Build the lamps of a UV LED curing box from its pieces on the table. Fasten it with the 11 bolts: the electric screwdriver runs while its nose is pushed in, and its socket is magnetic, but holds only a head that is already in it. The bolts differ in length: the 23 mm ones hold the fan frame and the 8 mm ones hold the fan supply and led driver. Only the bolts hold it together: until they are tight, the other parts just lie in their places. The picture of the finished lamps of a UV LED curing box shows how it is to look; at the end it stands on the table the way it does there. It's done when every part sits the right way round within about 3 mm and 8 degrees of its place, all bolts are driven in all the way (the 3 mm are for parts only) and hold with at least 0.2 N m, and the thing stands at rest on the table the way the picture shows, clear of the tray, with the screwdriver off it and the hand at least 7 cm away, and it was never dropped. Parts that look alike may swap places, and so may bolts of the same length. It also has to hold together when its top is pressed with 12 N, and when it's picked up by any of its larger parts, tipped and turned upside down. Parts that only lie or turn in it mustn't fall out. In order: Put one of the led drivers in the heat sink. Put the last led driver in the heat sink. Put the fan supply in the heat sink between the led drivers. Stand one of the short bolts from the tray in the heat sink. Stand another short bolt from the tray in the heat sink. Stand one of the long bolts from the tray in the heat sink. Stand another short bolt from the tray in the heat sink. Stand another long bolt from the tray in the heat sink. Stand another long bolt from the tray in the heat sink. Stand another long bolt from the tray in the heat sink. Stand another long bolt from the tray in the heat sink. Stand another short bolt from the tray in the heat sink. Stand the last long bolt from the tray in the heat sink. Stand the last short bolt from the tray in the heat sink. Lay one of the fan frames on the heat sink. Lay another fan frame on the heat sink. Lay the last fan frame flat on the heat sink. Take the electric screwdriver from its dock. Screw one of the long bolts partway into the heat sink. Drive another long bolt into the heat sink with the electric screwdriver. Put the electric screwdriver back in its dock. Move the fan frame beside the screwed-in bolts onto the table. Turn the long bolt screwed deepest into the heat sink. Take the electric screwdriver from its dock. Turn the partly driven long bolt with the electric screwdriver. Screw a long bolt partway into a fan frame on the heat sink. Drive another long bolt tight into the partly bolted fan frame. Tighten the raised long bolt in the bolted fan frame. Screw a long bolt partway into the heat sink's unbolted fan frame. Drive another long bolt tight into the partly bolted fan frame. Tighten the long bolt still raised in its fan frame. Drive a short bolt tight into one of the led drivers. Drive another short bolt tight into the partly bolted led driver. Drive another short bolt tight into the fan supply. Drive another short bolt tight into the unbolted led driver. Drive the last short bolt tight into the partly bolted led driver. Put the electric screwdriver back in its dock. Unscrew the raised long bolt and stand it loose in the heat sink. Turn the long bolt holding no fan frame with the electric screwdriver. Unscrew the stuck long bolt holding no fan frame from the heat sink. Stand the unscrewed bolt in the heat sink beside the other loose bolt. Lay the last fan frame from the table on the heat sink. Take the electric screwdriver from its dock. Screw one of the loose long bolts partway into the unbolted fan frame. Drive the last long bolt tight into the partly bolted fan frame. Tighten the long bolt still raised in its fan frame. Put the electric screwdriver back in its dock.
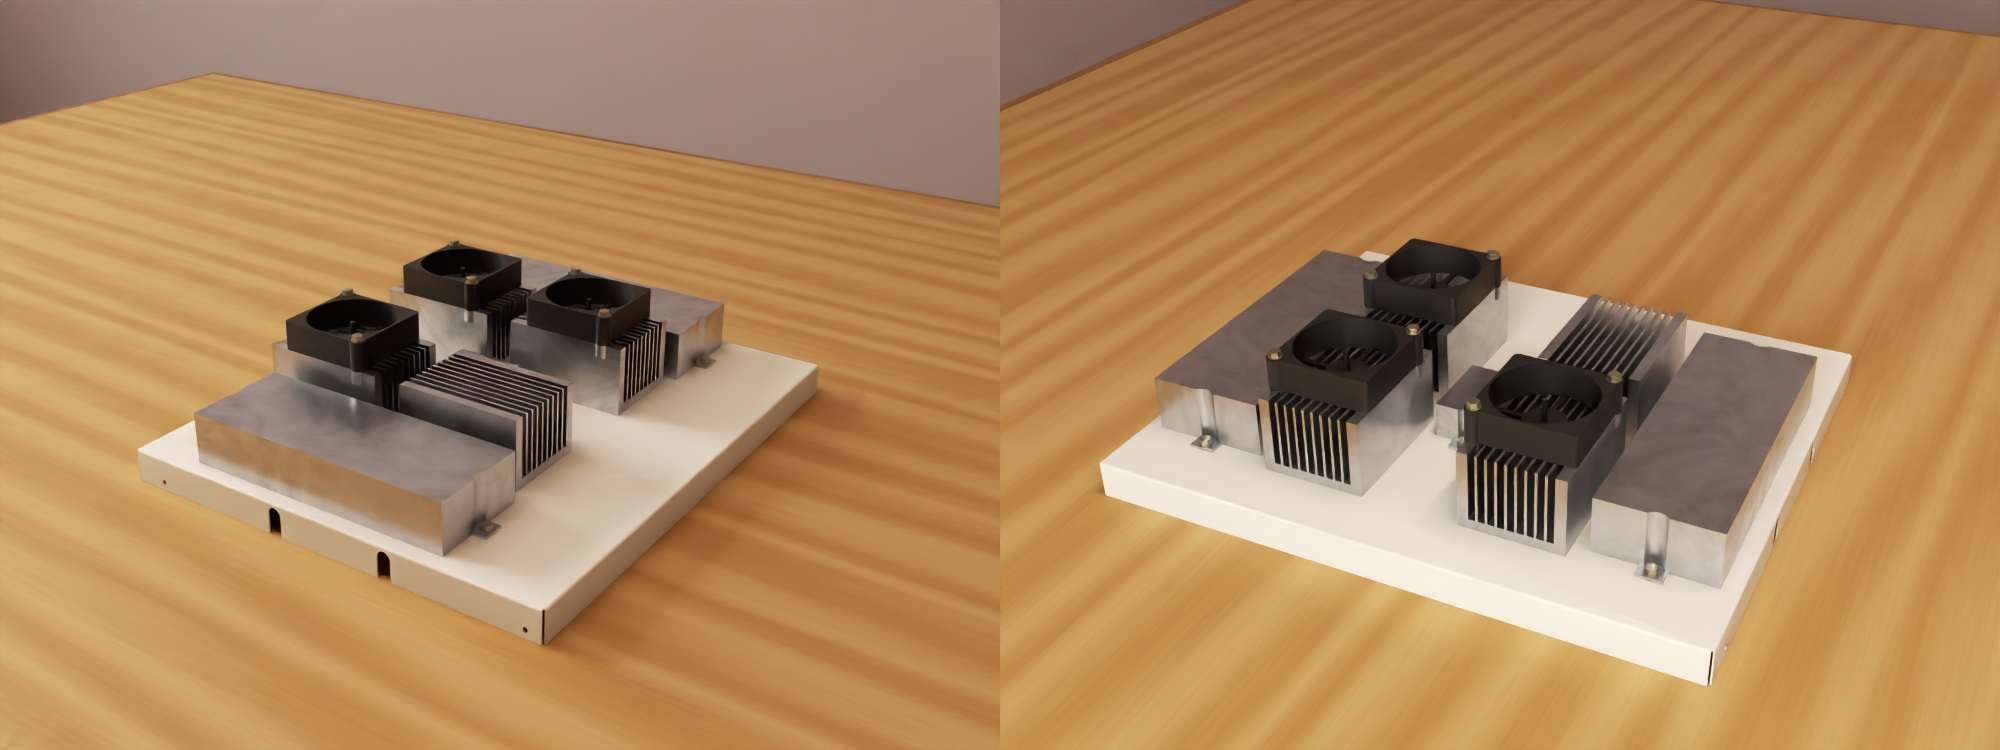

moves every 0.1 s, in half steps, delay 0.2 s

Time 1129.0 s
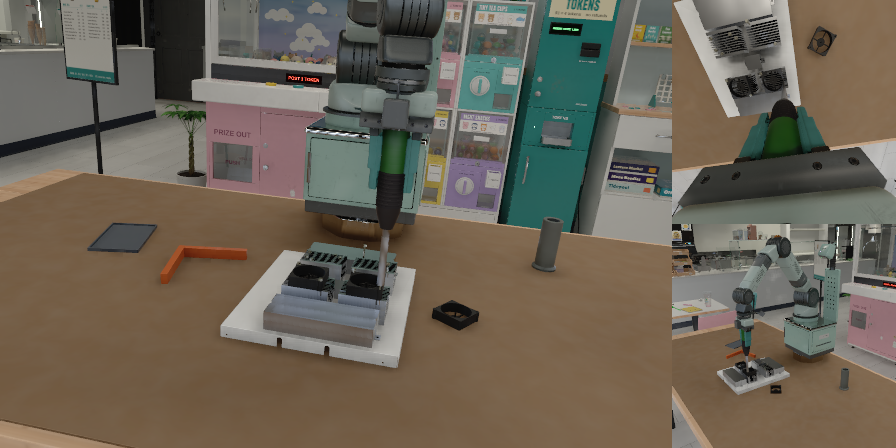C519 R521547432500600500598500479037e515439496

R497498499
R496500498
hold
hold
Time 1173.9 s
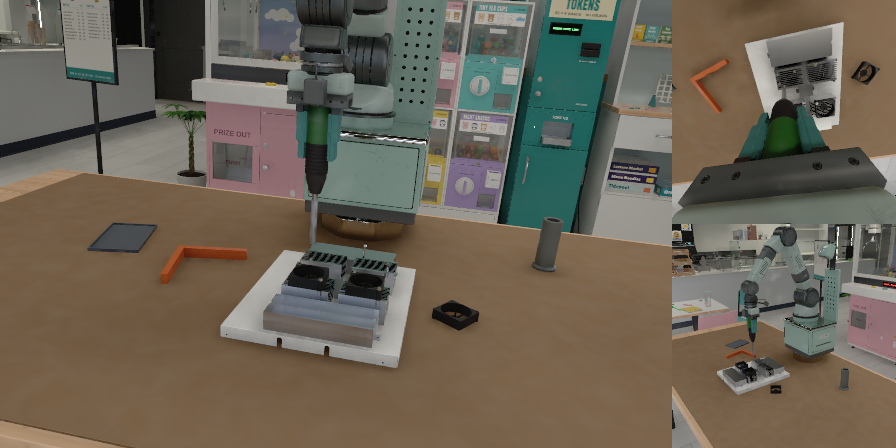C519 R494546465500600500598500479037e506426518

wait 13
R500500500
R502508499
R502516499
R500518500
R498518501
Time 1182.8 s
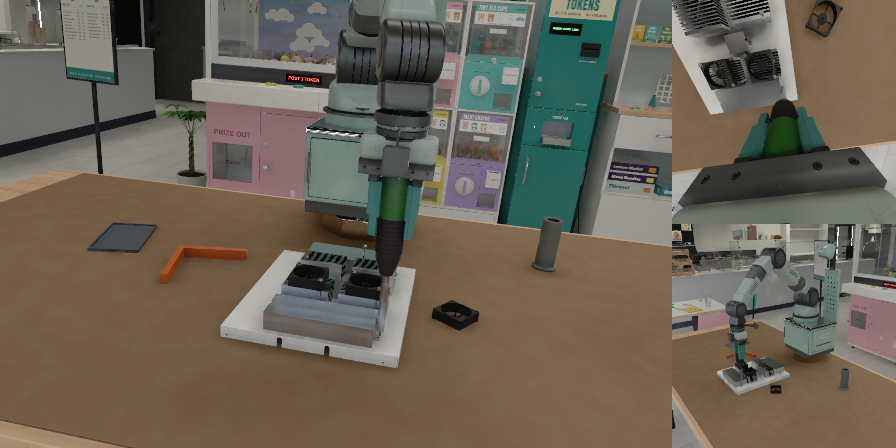C519 R521561421500600500598500480037e517451484

R500498500
hold
hold
hold
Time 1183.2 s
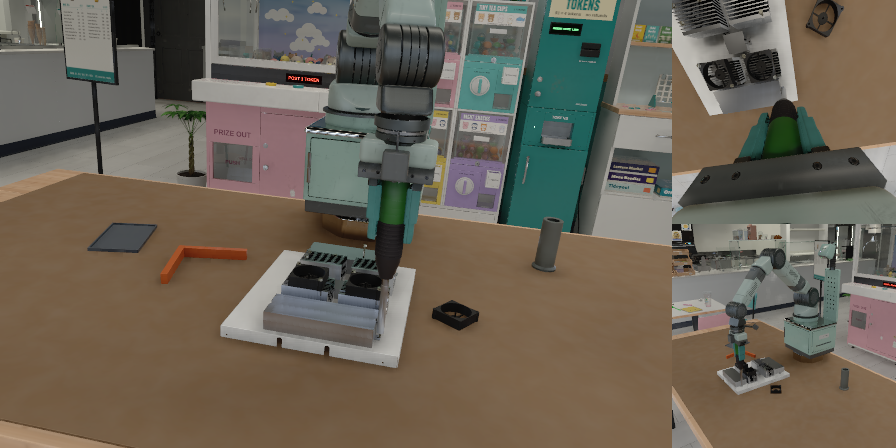C519 R521561421500600500598500480037e517451484

hold
hold
hold
hold
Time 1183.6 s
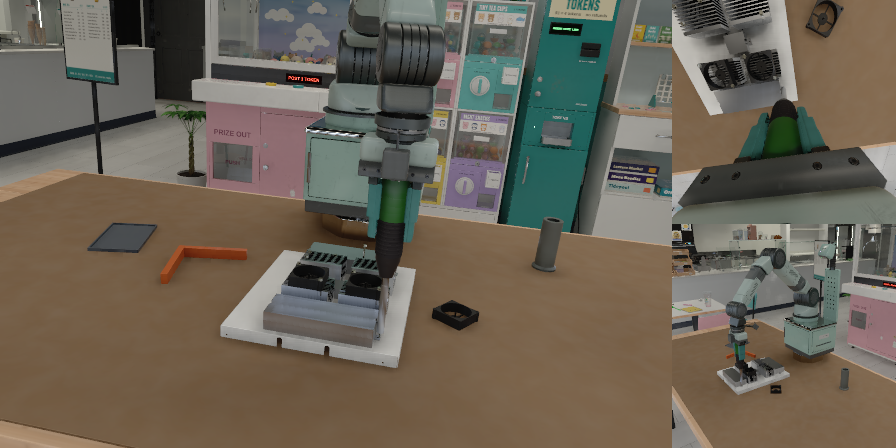C519 R521561421500600500598500480037e517451484

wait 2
R497500499
hold
R497500499
R497500499
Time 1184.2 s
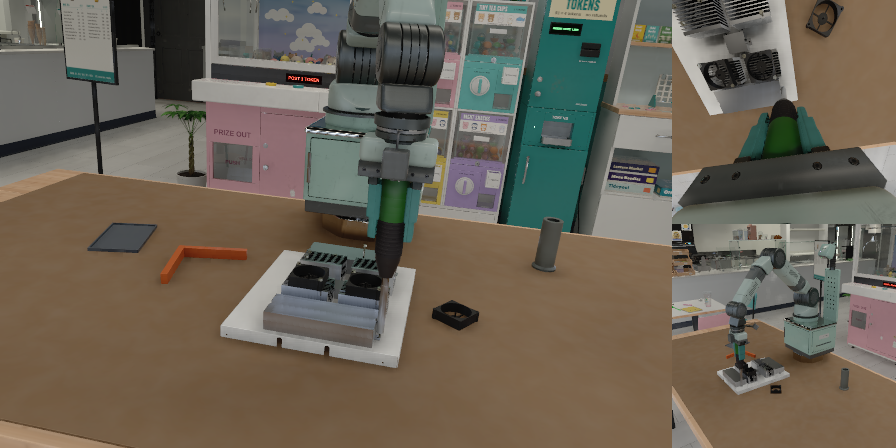C519 R521561421500600500598500480037e517451484

hold
R496498501
hold
R497500499
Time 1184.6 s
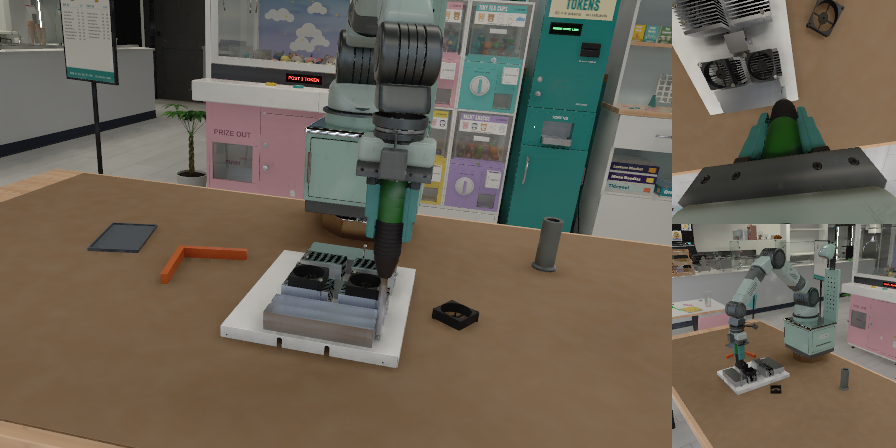C519 R521561421501600500598500480037e517451484

hold
R500498500
R503498501
hold
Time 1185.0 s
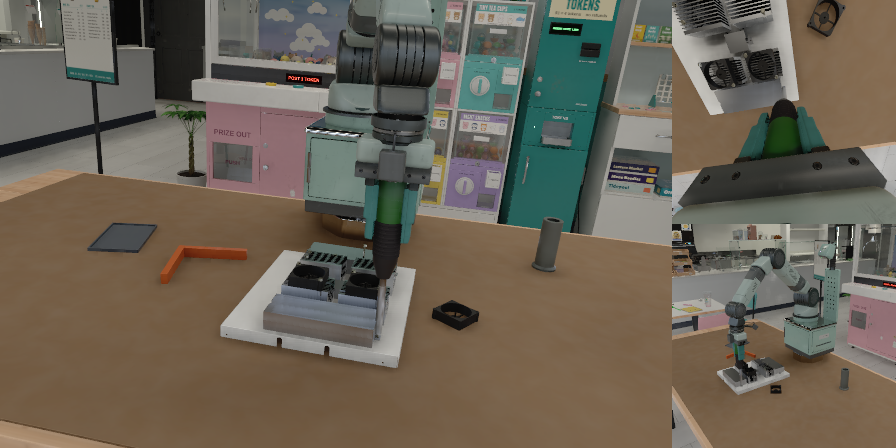C519 R520562421501600500598499480037e517451484

R502500499
hold
R500500500
R500500500
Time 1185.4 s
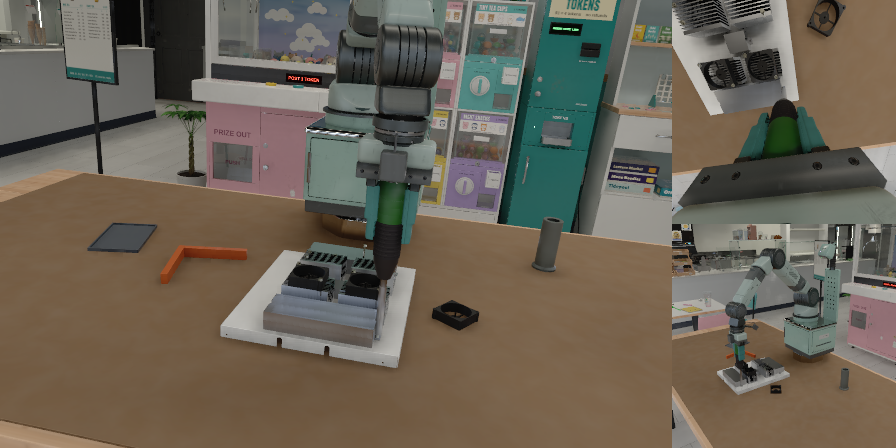C519 R521562421500600500598500480037e517452484

hold
R500500500
hold
R500500500
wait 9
R500502500
R502504499
R500506500
R500506500
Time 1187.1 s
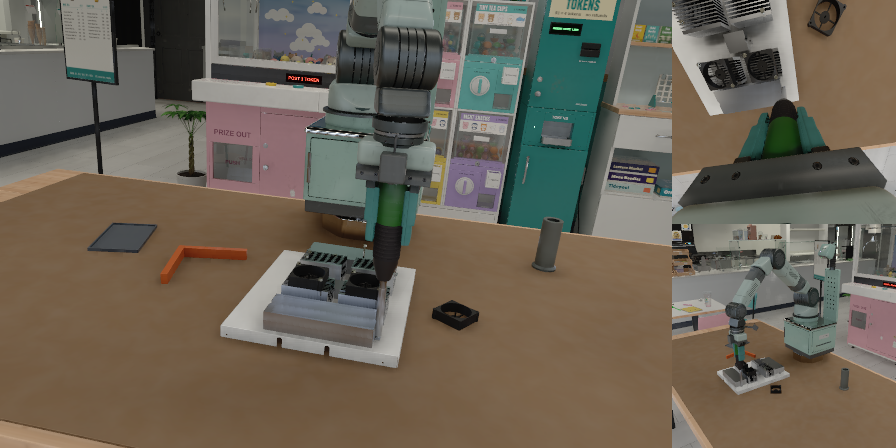C519 R521562421500600500598500480037e517452484

R500506500
hold
R501506502
R501508502
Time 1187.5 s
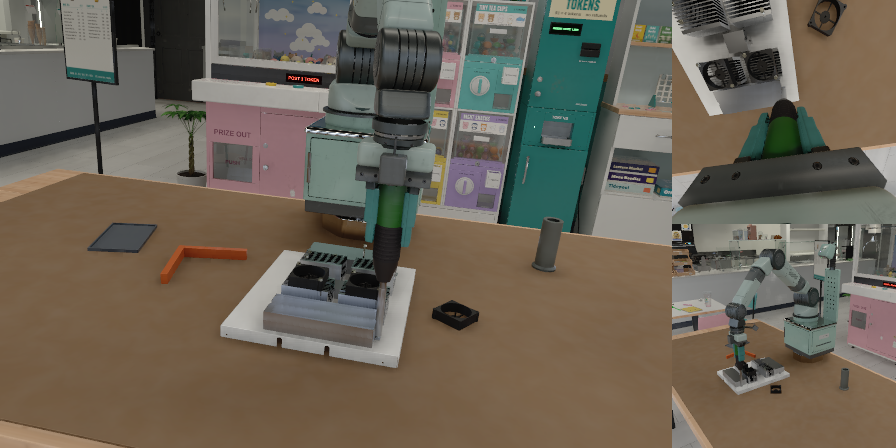C519 R521563421500600500598500480037e517452483

hold
hold
hold
hold
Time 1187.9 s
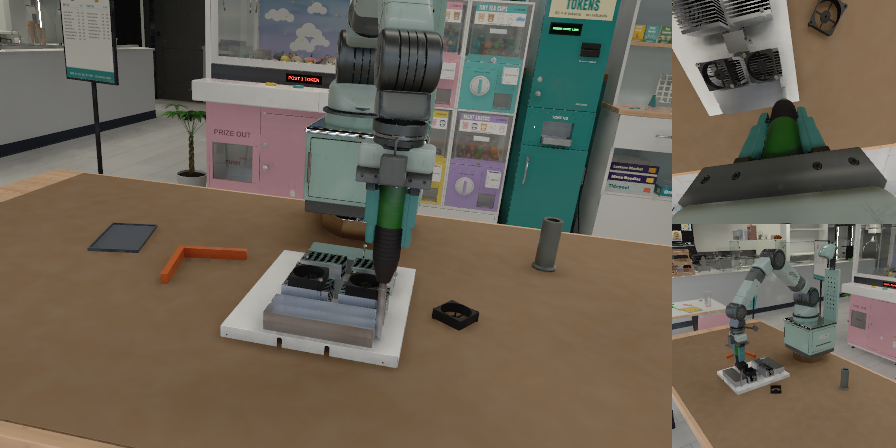C519 R521563421500600500598500480037e517452483

hold
hold
hold
hold
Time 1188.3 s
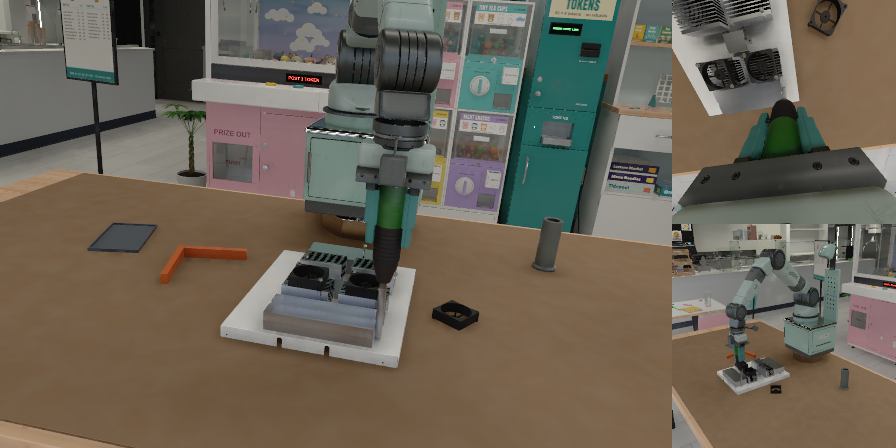C519 R521563421500600500598500480037e517452483

R500508500
hold
hold
R501506502
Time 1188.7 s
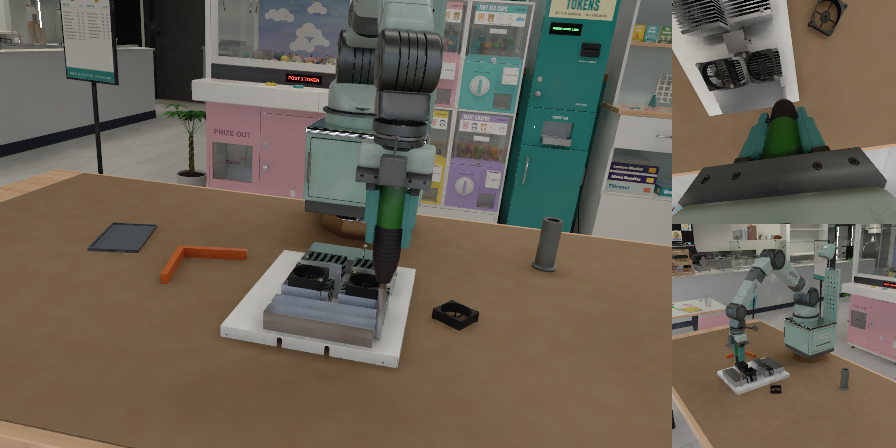C519 R521564421500600500598500480037e517452483

hold
R501508502
hold
hold
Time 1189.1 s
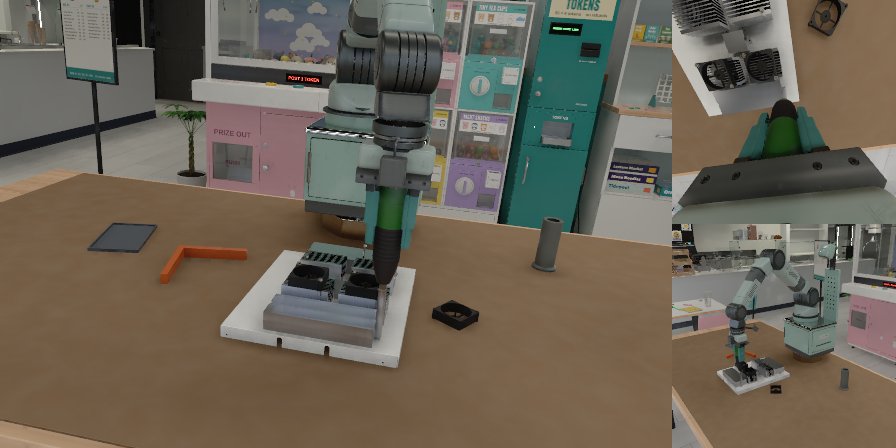C519 R521564421500600500598500480037e517452483

hold
hold
R500508500
hold
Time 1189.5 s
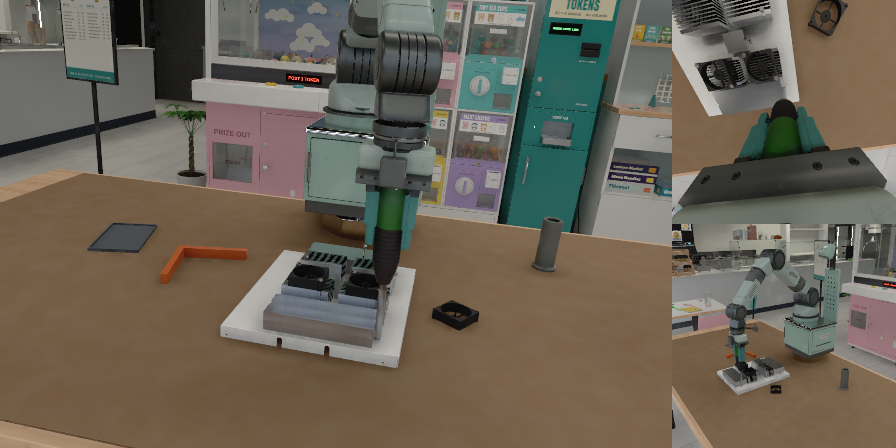C519 R521564421500600500598500480037e517452483

hold
R501508502
hold
hold
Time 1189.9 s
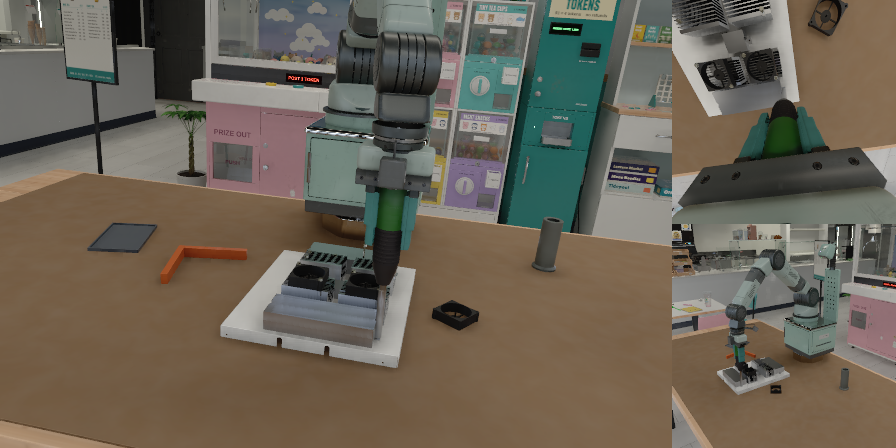C519 R521564421500600500598500480037e517453483

hold
R500508500500502500500
hold
hold
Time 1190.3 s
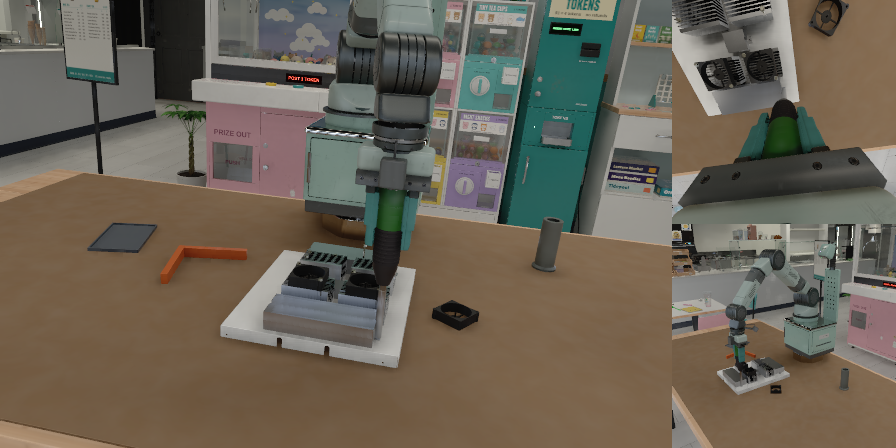C519 R521564421500600500598500480037e517453483

R501508502
hold
hold
hold
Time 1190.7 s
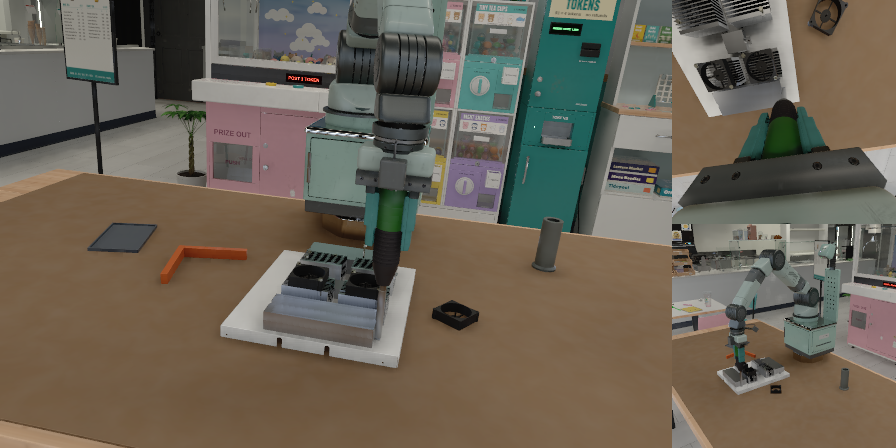C519 R521564421500600500598500479037e517453483

hold
hold
hold
hold
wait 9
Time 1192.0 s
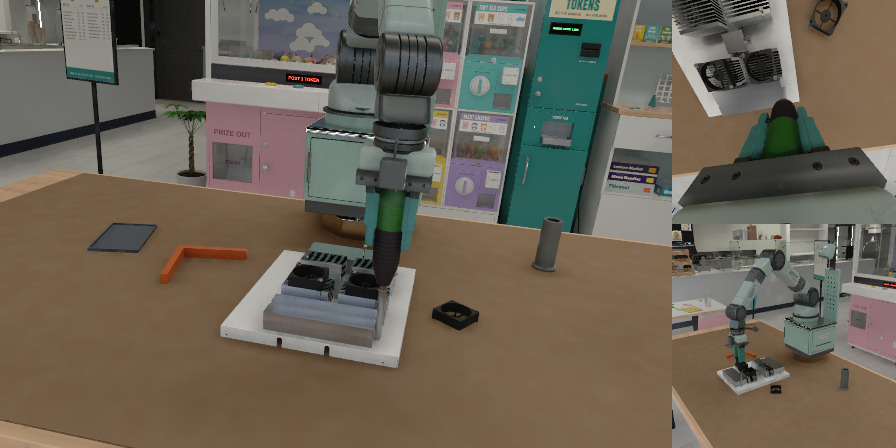C519 R521564421500600500598500479037e517453483

hold
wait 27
R500504500
R500486500
R500464500
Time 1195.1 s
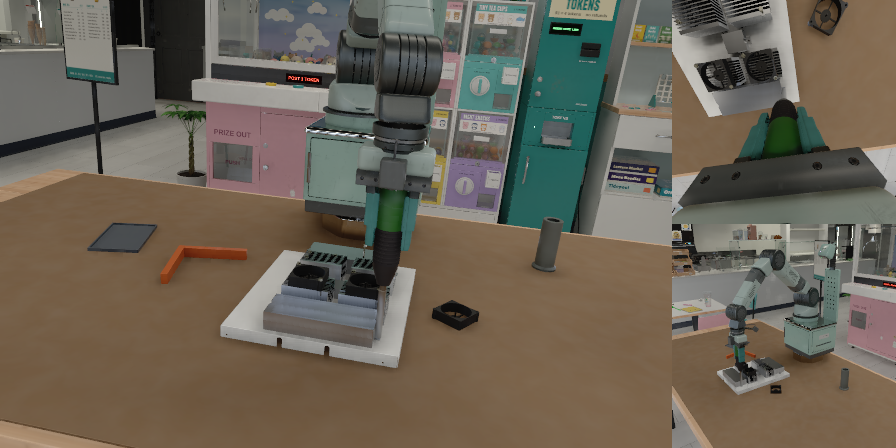C519 R521564421500600500598500479037e517453483

R499434506
R495410513
R483408538
R472422565
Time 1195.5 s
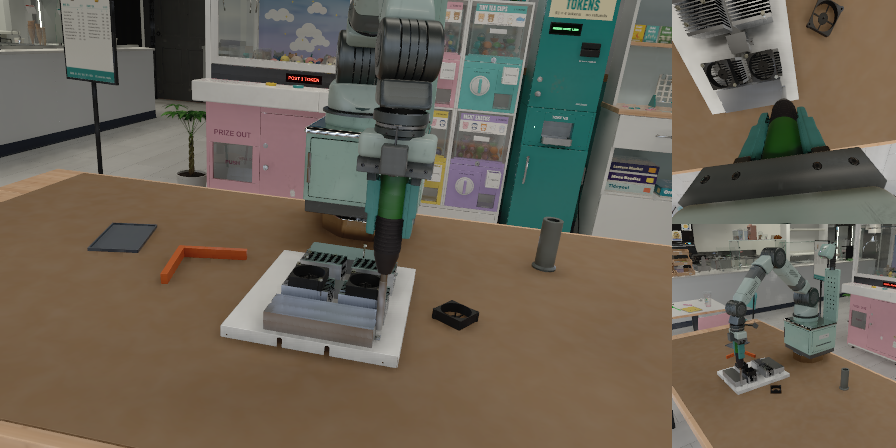C519 R521555422500600500598500479037e517446489

R464438585
R462454594
R462468601
R463478605
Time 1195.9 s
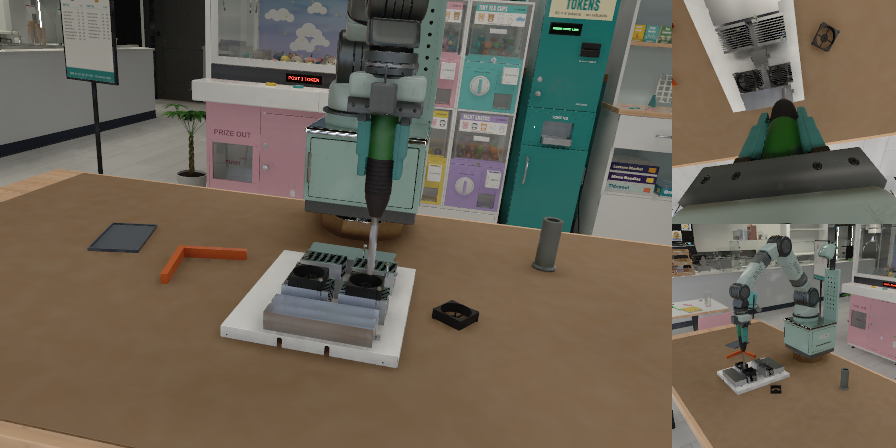C519 R515541435500600500598500479037e514433504

R467488607
R472498604
R478510592
R485520573
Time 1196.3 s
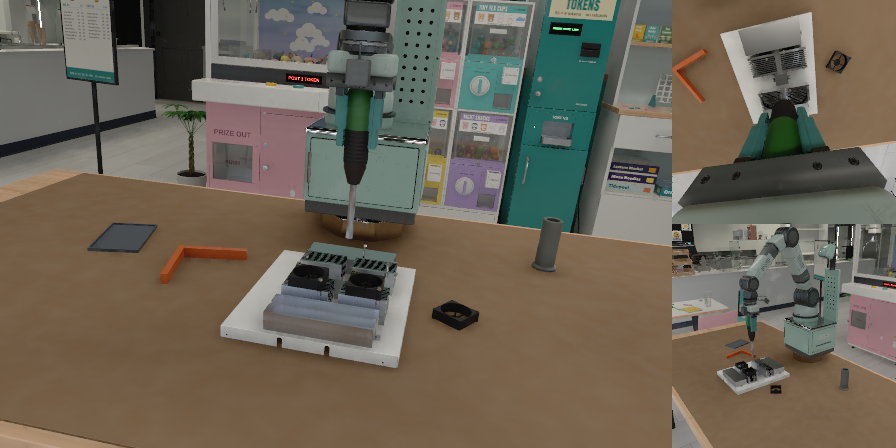C519 R508537457500600500598500479037e511424521

R489528548
R494528526
R497520509
R499510503
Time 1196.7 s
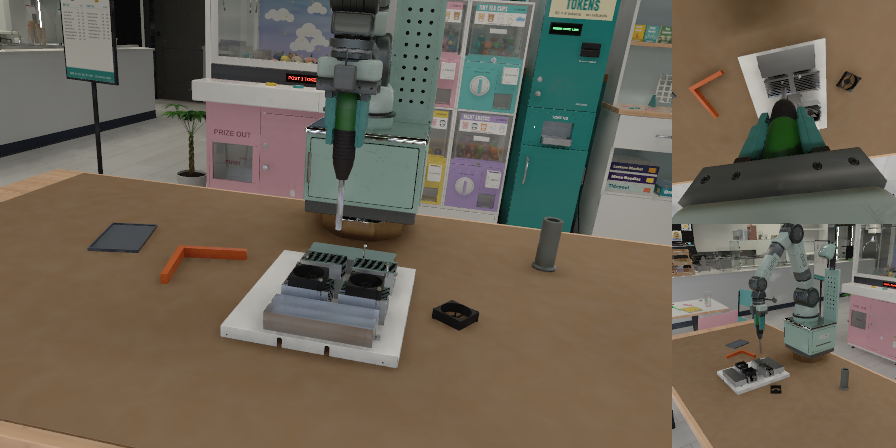C519 R505542470500600500598500479037e511423525

R502506499
R502506499
R500504500
R500502500
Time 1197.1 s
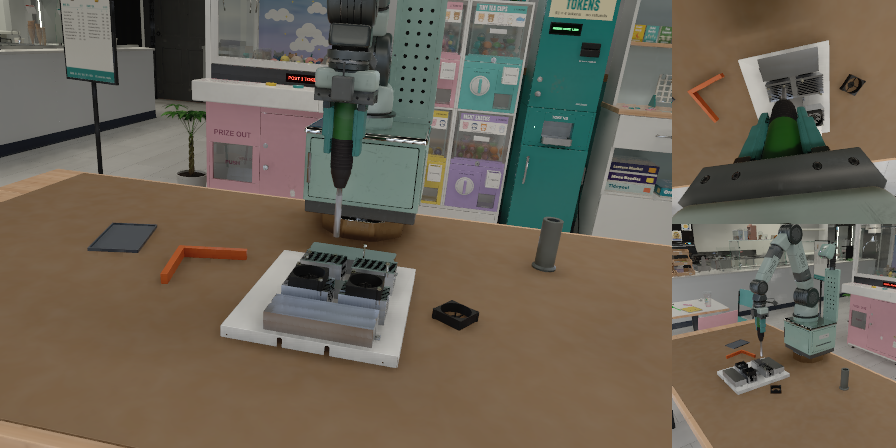C519 R504545471500600500598500479037e511424523

R500500500
hold
R500498500
hold
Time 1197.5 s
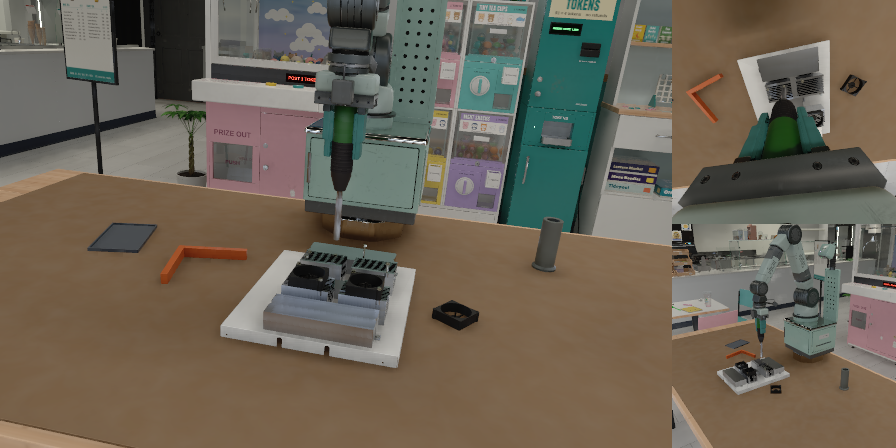C519 R504546471500600500598500479037e511424522

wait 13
R500500500
R500508500
R500516500
R500520500
R502520499
R500518500
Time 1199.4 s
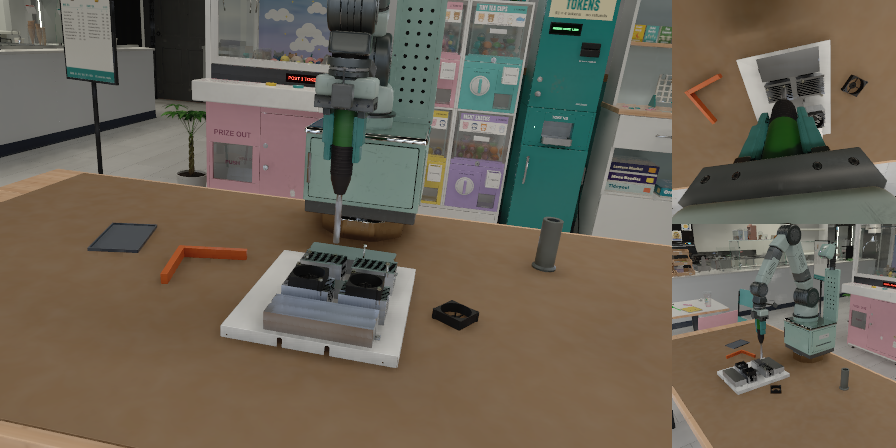C519 R504548471500600500598500479037e510425520

R500514500
R500510500
R500508500
R500506500
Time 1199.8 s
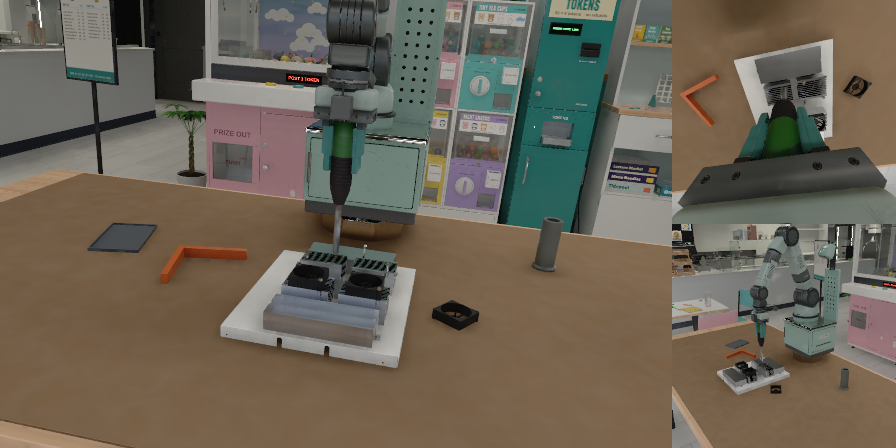C519 R504552471500600500598500479037e510426517

R500506500
R500508500
R500510500
R500512500
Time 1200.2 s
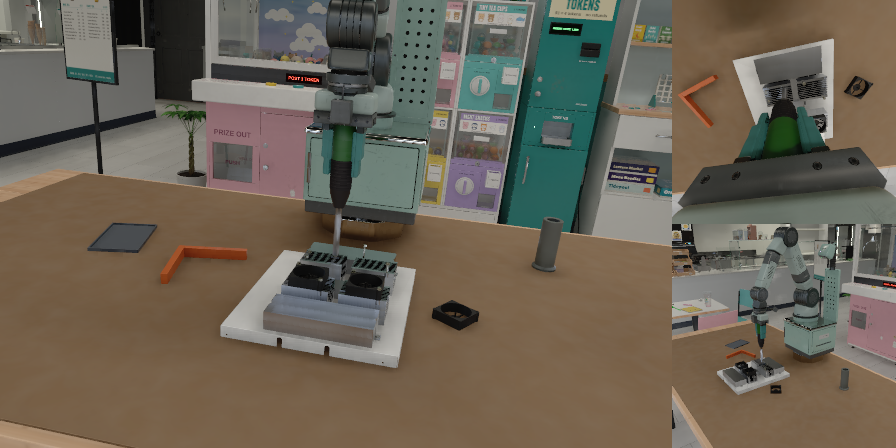C519 R505553471500600500598500479037e510427516

R500512500
hold
hold
hold
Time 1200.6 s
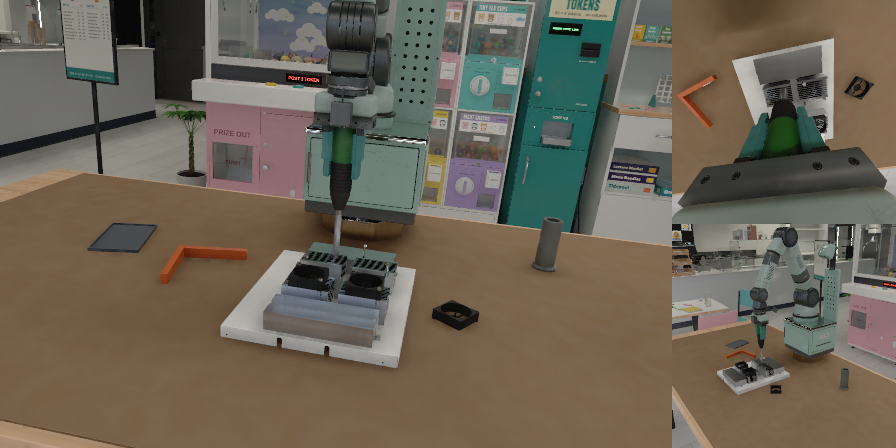C519 R505554471500600500598500479037e510427515

hold
hold
hold
hold
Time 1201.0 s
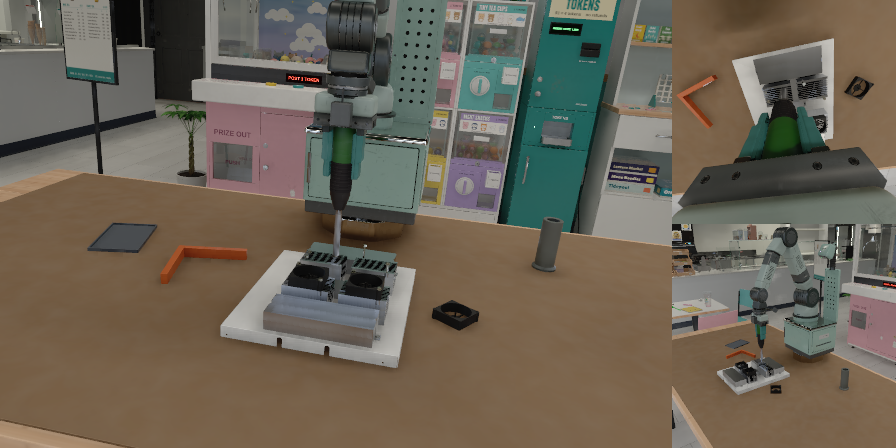C519 R505554471500600500598500479037e510427515

hold
hold
hold
R498506501
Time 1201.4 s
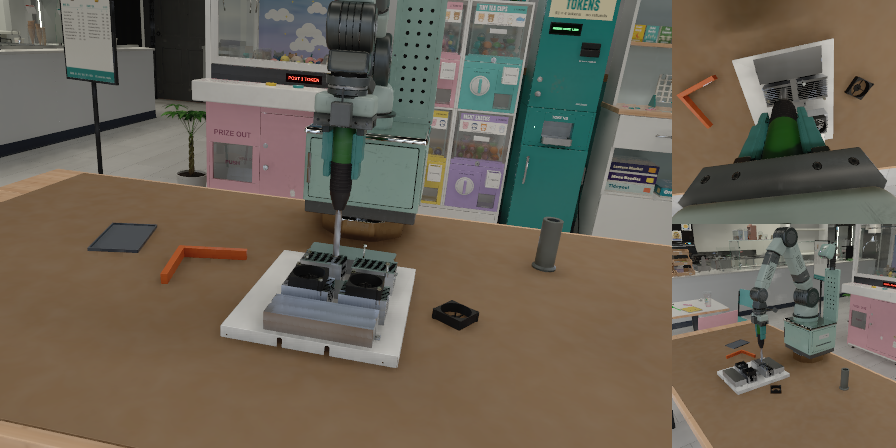C519 R505554471500600500598500479037e510427515

R498500501
R500494500
R502490499
R500492500500522500500
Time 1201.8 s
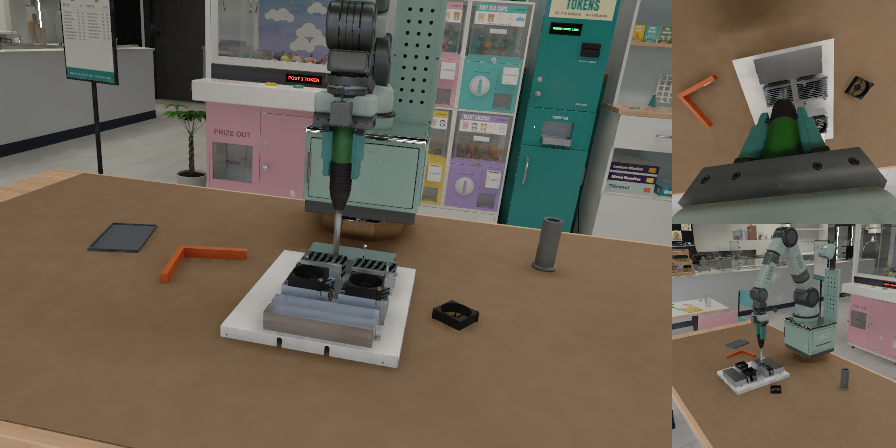C519 R504553471500600500598500479037e510427516

R500496500500552500500
R500498500500568500500
R500498500500570500500
R498500501500548500500
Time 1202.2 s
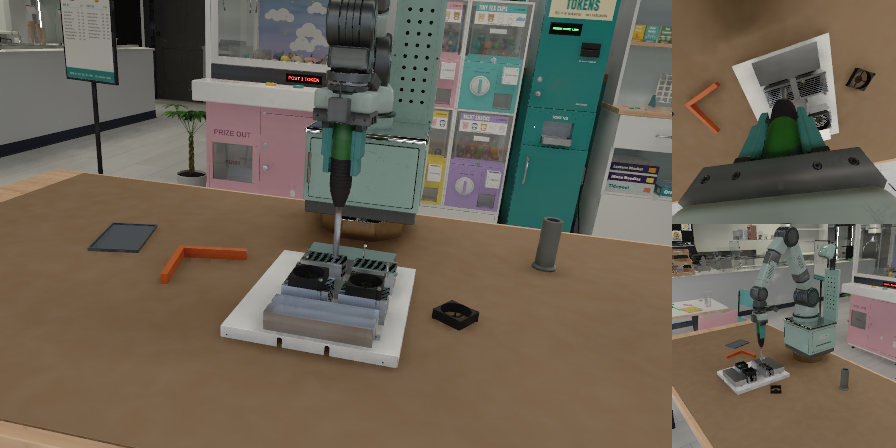C519 R505553471500600500590500457037e512427516

R498504501500522500500
R500508500
R500508500
R500508500
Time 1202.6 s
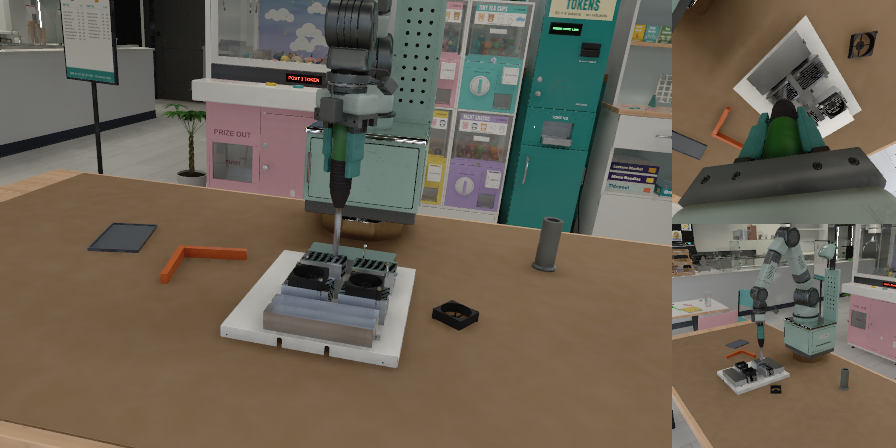C519 R504553471500600500574500433037e513427515

R501512502
hold
hold
hold
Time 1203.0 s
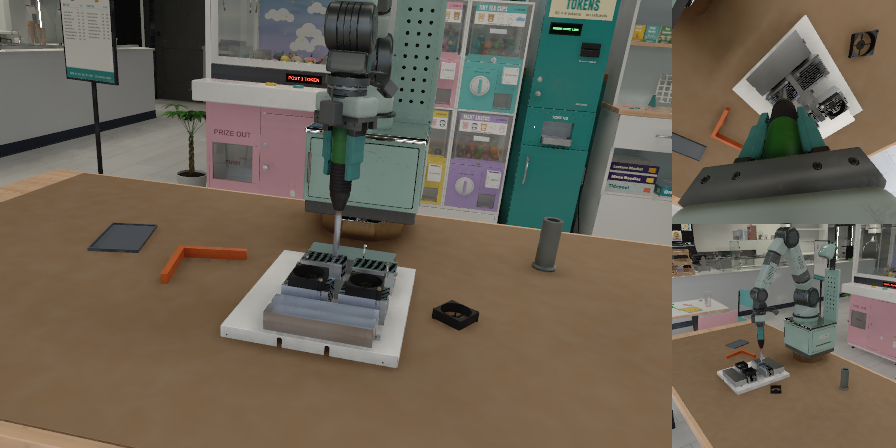C519 R505554471500600500575500433037e513427514

hold
hold
hold
hold
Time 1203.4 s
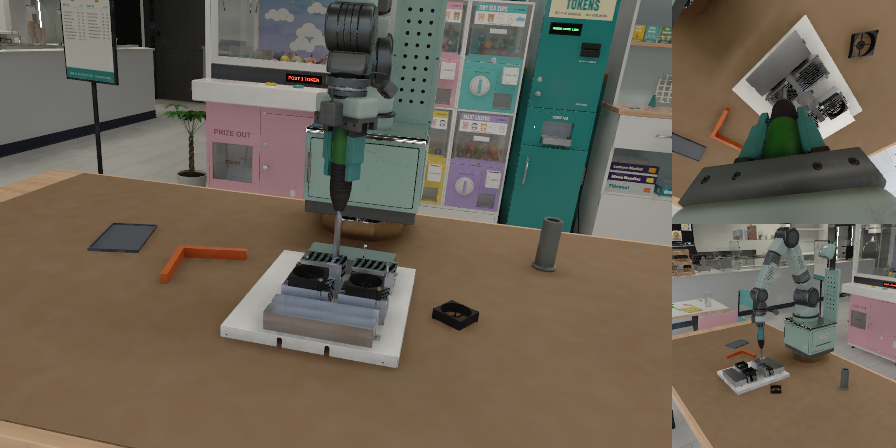C519 R505554471500600500575500433037e513427514

hold
hold
hold
hold
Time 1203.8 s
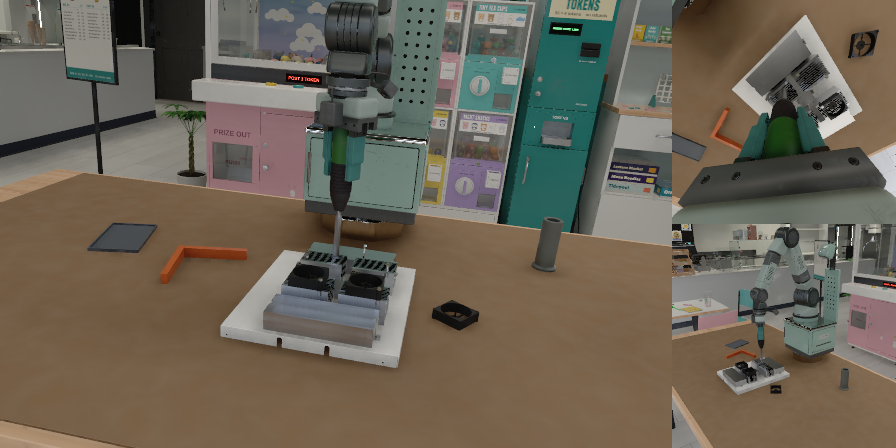C519 R505554471500600500575500433037e513427514

hold
hold
R498496501
R500482500
